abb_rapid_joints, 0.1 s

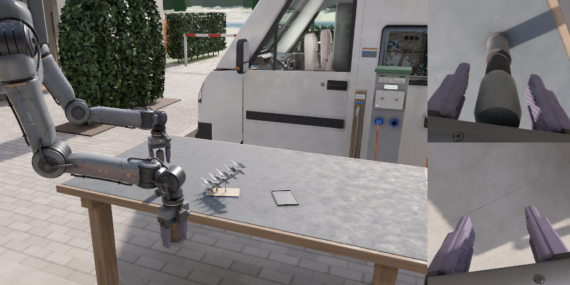R joints 6 -1 13 78 23 -82 25, 436 -350 130, 0 0 -100, 88 48 0, 60. L joints 20 -3 4 63 35 -82 57, 527 286 158, 0 0 -100, -100 -8 0, 66. Torso joints 665. Base. Camera 190 -1451 820, 31 90 -31, 94 -33 -1
T_ROB_R: MoveAbsJ [5.5,-1.5,13.4,78.0,22.8,-82.4,25.0], vmax, fine, tool0;
T_ROB_R: g_MoveTo 60.0;
T_ROB_L: MoveAbsJ [20.5,-3.4,4.3,63.1,35.2,-81.6,57.2], vmax, fine, tool0;
T_ROB_L: g_MoveTo 66.0;
Set_torso [665.5];
Set_base [0.0,0.0,0.0];

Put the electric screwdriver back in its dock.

T_ROB_L: MoveAbsJ [20.5,-3.3,4.1,63.2,35.3,-81.7,57.2], vmax, fine, tool0;
